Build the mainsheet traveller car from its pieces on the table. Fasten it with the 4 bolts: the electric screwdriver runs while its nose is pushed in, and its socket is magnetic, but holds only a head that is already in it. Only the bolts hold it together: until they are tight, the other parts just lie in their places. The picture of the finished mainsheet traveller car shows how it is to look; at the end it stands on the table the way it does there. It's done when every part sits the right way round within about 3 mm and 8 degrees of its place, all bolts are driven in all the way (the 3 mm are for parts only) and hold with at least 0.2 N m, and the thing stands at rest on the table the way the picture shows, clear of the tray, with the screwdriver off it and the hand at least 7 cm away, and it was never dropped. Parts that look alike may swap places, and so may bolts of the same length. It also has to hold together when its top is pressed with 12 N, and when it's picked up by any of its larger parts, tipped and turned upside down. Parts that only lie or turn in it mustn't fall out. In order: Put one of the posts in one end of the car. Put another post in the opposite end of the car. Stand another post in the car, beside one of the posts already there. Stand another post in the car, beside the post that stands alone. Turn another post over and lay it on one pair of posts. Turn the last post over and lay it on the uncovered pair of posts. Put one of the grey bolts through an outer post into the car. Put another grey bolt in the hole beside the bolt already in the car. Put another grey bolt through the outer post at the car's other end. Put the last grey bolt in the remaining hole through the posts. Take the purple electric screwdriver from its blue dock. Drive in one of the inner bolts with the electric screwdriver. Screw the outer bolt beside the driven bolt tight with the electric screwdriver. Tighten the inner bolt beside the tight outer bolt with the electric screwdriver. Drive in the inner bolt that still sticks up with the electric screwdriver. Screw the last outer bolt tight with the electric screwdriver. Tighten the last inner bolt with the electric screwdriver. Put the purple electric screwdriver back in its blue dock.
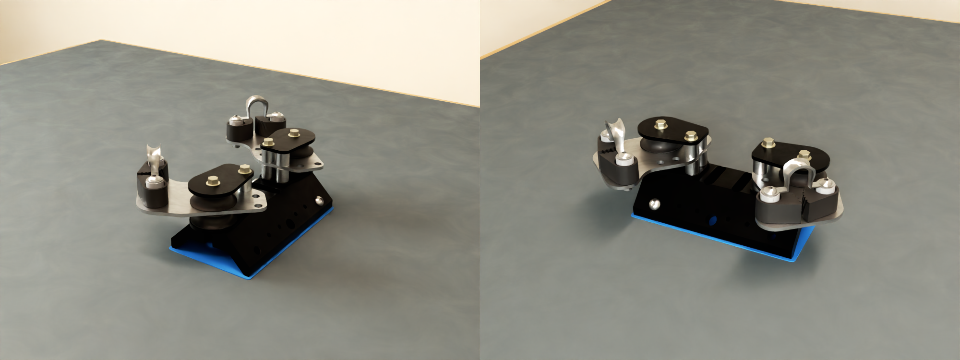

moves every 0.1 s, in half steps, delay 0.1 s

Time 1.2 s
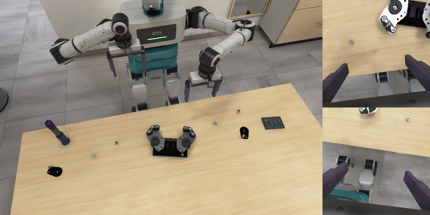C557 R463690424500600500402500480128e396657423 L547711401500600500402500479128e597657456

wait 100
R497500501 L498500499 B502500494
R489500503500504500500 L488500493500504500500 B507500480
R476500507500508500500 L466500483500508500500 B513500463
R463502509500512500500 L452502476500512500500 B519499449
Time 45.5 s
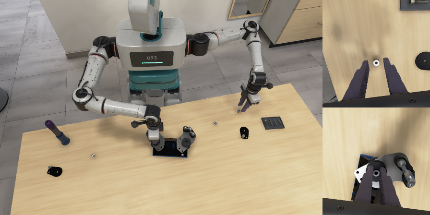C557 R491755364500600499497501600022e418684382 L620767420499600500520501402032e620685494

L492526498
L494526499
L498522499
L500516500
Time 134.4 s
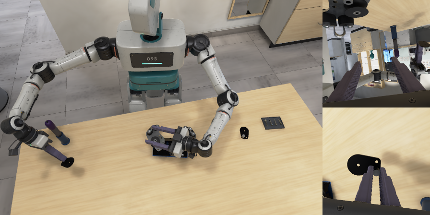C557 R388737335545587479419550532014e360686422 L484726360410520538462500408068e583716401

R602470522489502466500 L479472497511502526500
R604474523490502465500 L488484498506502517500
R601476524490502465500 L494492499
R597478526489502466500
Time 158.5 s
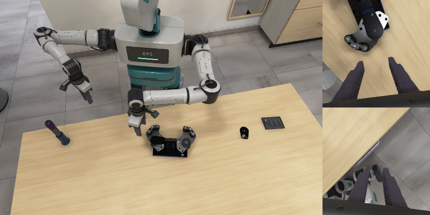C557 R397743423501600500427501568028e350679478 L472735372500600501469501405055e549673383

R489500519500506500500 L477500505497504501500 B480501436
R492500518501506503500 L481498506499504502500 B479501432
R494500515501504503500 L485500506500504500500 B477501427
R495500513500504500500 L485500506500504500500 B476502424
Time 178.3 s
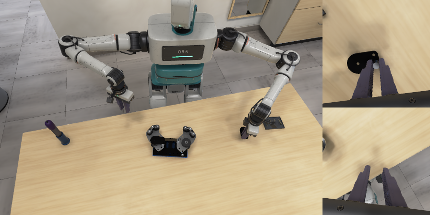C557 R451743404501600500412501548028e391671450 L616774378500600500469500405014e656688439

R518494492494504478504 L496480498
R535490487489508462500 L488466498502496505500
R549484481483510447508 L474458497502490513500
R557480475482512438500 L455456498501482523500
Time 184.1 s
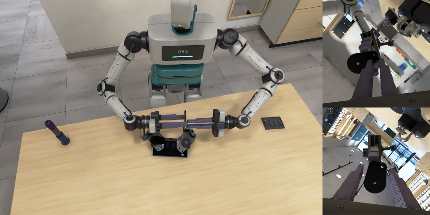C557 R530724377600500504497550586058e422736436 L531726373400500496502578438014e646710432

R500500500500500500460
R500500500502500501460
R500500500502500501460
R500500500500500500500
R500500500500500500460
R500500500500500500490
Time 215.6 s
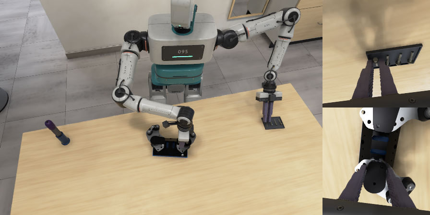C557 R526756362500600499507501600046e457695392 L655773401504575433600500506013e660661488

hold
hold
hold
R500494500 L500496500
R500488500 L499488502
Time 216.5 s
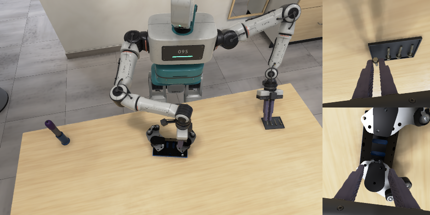C557 R522751362500600499507501600055e455693392 L653767400503574433600503507013e658657489

R420482500 L440470476494486524500
R410488498 L432474470494484527500
R407492499 L431480464494482527500
R406494501 L436482458497480526500
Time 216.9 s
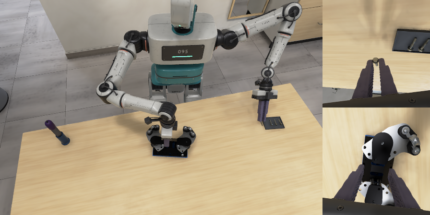C557 R504747362500600499507501600055e440691396 L639761394497572430596521518013e658654487

R406492501 L441480454500478525500
R404492500 L442480452503478524500
R405492498 L440480451505478523500
R405492498 L437484449507478524500
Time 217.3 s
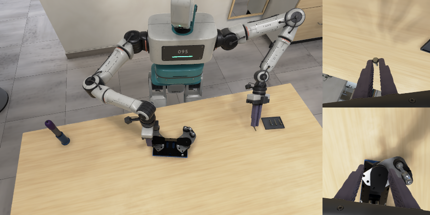C557 R483746362500600499507501600055e423690404 L626756384495572430586538534013e660657479

R405494498502500501500 L428486453510480524500e519582465
R405494498 L424484460513480523500
R408494497 L420484472515480522500
R410496498 L415486485517480523500
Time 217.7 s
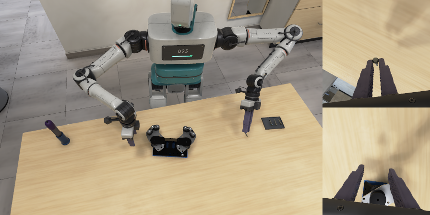C557 R462744361501600499507501600055e411688414 L610753375493577436571549551013e664675470

R407496499 L411488492520482522500
R403496502 L410488494524482522500
R403496502 L411488496526484523500
R404498500 L413488500528486524500
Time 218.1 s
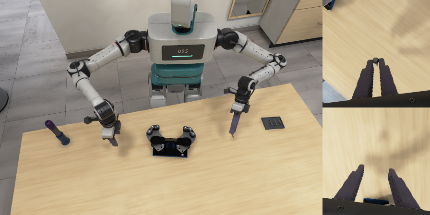C557 R441743361501600500507500600055e402687424 L590750373487584448554550568013e656710457

R406498501 L416490499529486525500
R407498499 L417488493531486526500
R412498497 L418486487533486527500
R421498498 L419486485532488529500
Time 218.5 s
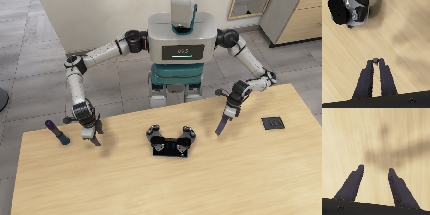C557 R420742361501600500507500600055e397685432 L571747372474591467537541583013e642721437

R439500498 L419486481532488529500
R460500498 L419486478532488529500
R478500499 L417486477533488532500
R491500500 L417484477533488532500e435514460
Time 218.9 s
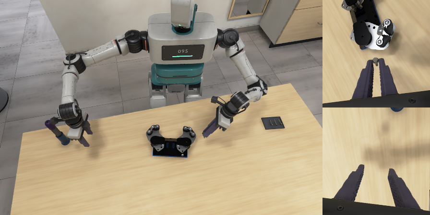C557 R408742361500600500507500600055e396685434 L553744367456589487521524595013e628724423

L423488478529488530500
L431494480527488526500
L449504485521490521500
L466516491513494514500
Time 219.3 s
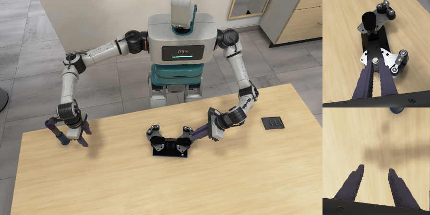C557 R407742361500600500507500600055e396685435 L537742363438579502510505599013e615726416

L482520495505496507500
L495516497
L500510500
hold
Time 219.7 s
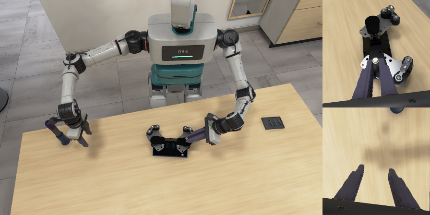C557 R408742361500600500507500600055e396685435 L533746362434575504507501600013e612729416

hold
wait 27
L500502500
L504504502
L504506502
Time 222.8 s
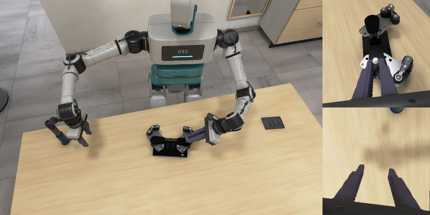C557 R408742361500600500507500600055e396685435 L533746362435576504507501600013e612729417

L503506499
L503506499
L500504500
L499504502
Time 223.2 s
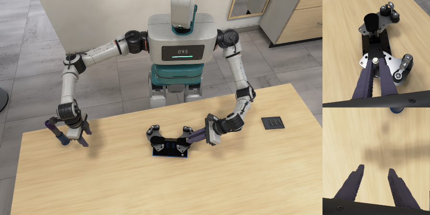C557 R408742361500600500507500600055e396685435 L534748362435576504507501600013e613729417

L497504501
hold
L498502499
L501502498
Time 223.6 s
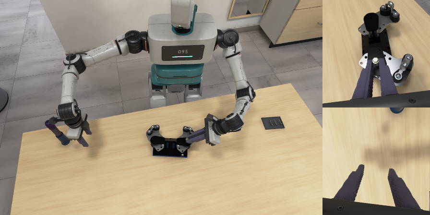C557 R408742361500600500507500600055e396685435 L534748362435576504507501600013e612730418

L503502499
L503502499
L503504499
L502504501
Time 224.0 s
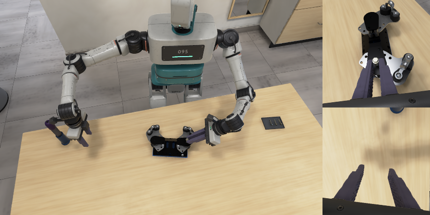C557 R408742361500600500507500600055e396685435 L534749362434575504507501600013e613730418

hold
L501502503501500498500
L499504502
L497504501
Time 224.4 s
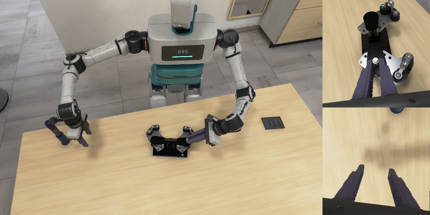C557 R408742361500600500507500600055e396685435 L534749362435576504507501600013e613730418

L496502500
L495502497
L497502496
L501502498
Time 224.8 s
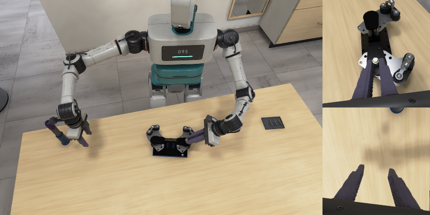C557 R408742361500600500507500600055e396685435 L533750362435576504507501600013e612730418

L504502500
L504504500
L502504501
L501504503
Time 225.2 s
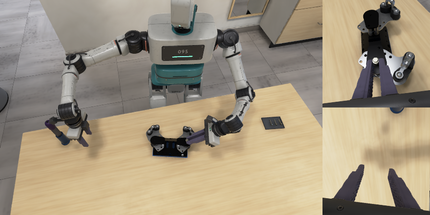C557 R408742361500600500507500600055e396685435 L534751362435576504507501600013e612730418

L498504504
hold
L498502499
L499504497
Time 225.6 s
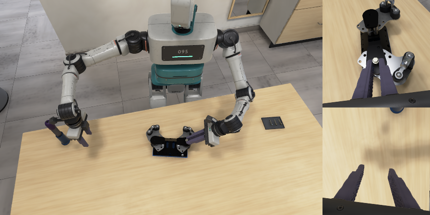C557 R408742361500600500507500600055e396685435 L534752362435576504507501600013e612731418

hold
L500502500
hold
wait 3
Le517488498
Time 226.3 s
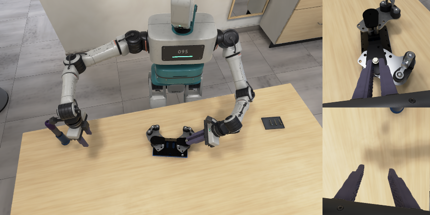C557 R408742361500600500507500600055e396685435 L534752362435576504507501600013e612731418

hold
hold
hold
hold
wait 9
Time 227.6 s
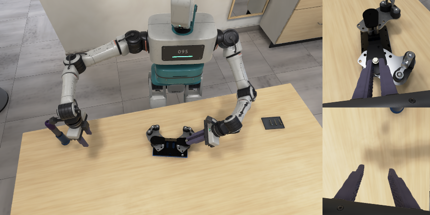C557 R408742361500600500507500600055e396685435 L534752362435576504507501600013e614729418

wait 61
L500500500500500500514
L500500500500500500507
hold
hold
hold
hold
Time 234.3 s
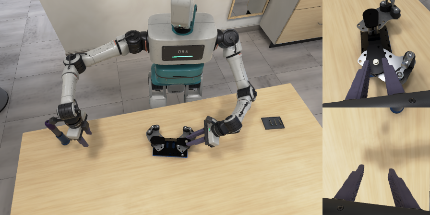C557 R408742361500600500507500600055e396685435 L534752362435576504507501600020e614729418

L500498500
L504490500
L511482501503498499500
L527474506508496498500
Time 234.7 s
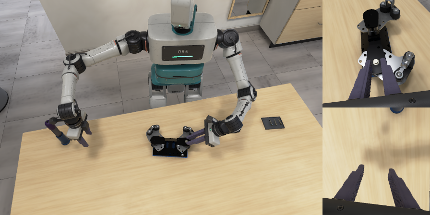C557 R408742361500600500507500600055e396685435 L534751362435576504507501600020e615729418

L547470510515492494500
L569474520524486490500
L584482526532480488500
L593490526536478484500e560458508
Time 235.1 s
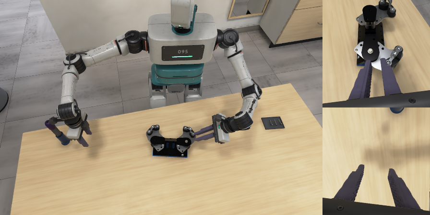C557 R408742361500600500507500600055e396685435 L546745365439578509498486599020e619725418

L596496528540476481500e573436508
L598498529538474480500e568436513
L598500529537476479500e558442516
L599502532536476476500e552440517
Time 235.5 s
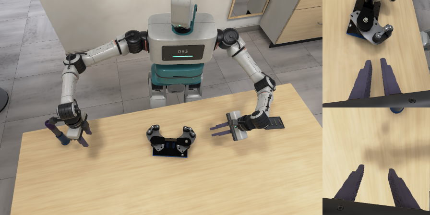C557 R408742361500600500507500600055e396685435 L568744372447582521475461589020e634714420

L601504533534474475503e547446519
L601506533534474475500e541448520
L602508531533474473500e533450518
L603510529533474470500e526452514
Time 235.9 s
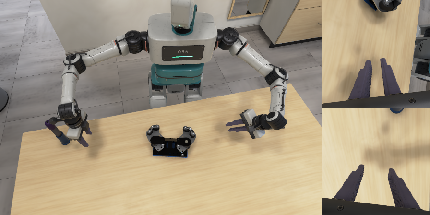C557 R408742361500600500507500600055e396685435 L590745379457583534450446568023e644702425

Re501496498 L601512528530474471496e521454512
L603512529528474470500e517462511
L603514532527474467500e512468511
L602516531526476464506e510470508
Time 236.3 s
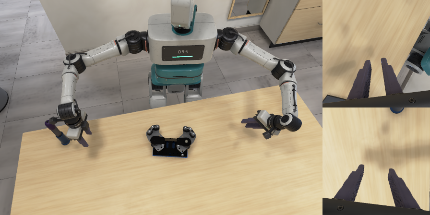C557 R408742361500600500507500600055e396685435 L613748386467583545426448543022e650692428

Re501502498 L603516529525476463500e505468503
L605518528523476462500
L604522527521476461500e497490496
L598532529519476460500
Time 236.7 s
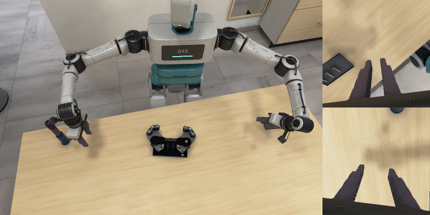C557 R408742361500600500507500600055e396685435 L636751392480581556408465518019e651687429

L589536524517478461500
L579546523516480463500
L567550519514484467500
L547550510509490475500e479518477
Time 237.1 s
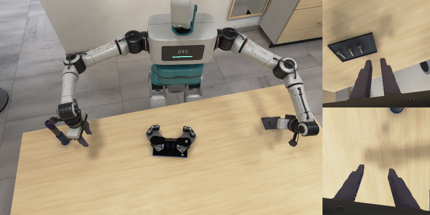C557 R408742361500600500507500600055e396685435 L655760398491576564400490497019e649689427

L528546504506494485500
L512532502
L503518499
L499506497
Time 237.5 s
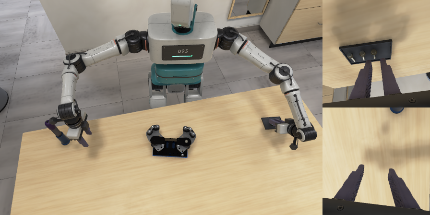C557 R408742361500600500507500600055e396685435 L661768399495574567400500493019e645693422

hold
hold
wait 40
L500502500
L500502500500502500500
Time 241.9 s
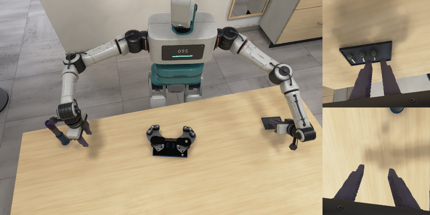C557 R408742361500600500507500600055e396685435 L660768399495575566400500493019e645693422

L501504498500506500500
L501506498500508500500
L501508498500506500500
L503508499500504500500
